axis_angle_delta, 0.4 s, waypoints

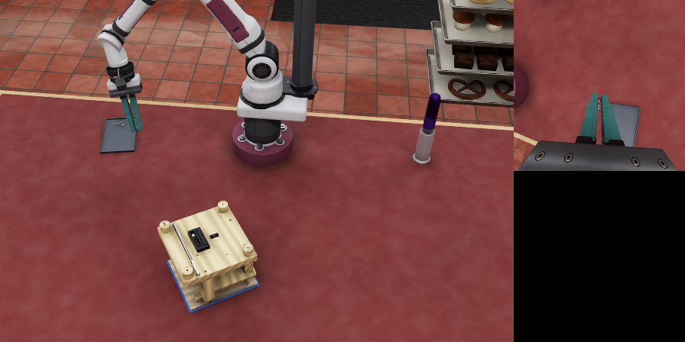R 90 -327 118, 23 17 -96, 23 -97 -12, 6. Camera 1340 169 1224, -71 -10 -70, -13 99 -1

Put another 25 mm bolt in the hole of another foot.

position: 9.9 10.0 5.3; rotation: 0.45 -0.80 0.40 28.6; gripper: 0.5
